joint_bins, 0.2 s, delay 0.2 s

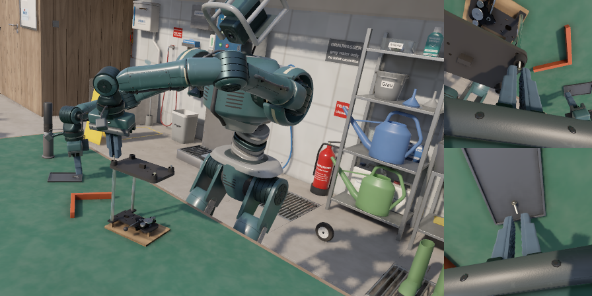R joints 30 56 -39 89 -113 91 48, 418 -384 792, -12 7 -99, -49 -87 0, 10. L joints 106 1 -118 60 -47 78 78, 502 -28 989, -22 -12 -97, 50 -87 0, 6. Torso joints 404. Base. Camera 1056 824 1348, -73 -62 -30, -67 73 13

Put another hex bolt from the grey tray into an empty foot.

128 128 128 128 128 128 128 23 128 127 128 127 128 128 128 0 128 128 128 128
